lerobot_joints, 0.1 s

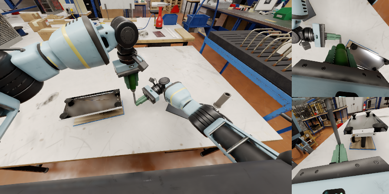R joints 83 3 -44 34 114 -97 80, 537 19 90, -49 85 -19, 87 50 0, 1. L joints 121 14 -83 81 93 -98 92, 535 31 237, 0 -1 -100, -41 91 -1, 31. Torso joints 399. Base. Camera 194 -6 540, 65 -5 -76, -8 -100 0
{"right_j1.pos": 82.7, "right_j2.pos": 2.8, "right_j3.pos": -44.2, "right_j4.pos": 34.3, "right_j5.pos": 114.4, "right_j6.pos": -97.4, "right_j7.pos": 80.1, "right_grip.pos": 1, "left_j1.pos": 121.3, "left_j2.pos": 13.9, "left_j3.pos": -82.7, "left_j4.pos": 81.4, "left_j5.pos": 93.0, "left_j6.pos": -98.3, "left_j7.pos": 92.0, "left_grip.pos": 28, "t1.pos": 399.3, "forward.pos": 0.0, "left.pos": 0.0, "turn_left.pos": 0.0}

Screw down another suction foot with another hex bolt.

{"right_j1.pos": 82.7, "right_j2.pos": 2.9, "right_j3.pos": -44.1, "right_j4.pos": 34.4, "right_j5.pos": 114.5, "right_j6.pos": -97.4, "right_j7.pos": 80.1, "right_grip.pos": 0, "left_j1.pos": 121.4, "left_j2.pos": 13.6, "left_j3.pos": -82.8, "left_j4.pos": 81.2, "left_j5.pos": 92.7, "left_j6.pos": -98.7, "left_j7.pos": 98.0, "left_grip.pos": 1, "t1.pos": 399.4, "forward.pos": -0.1, "left.pos": -0.1, "turn_left.pos": 0.0}
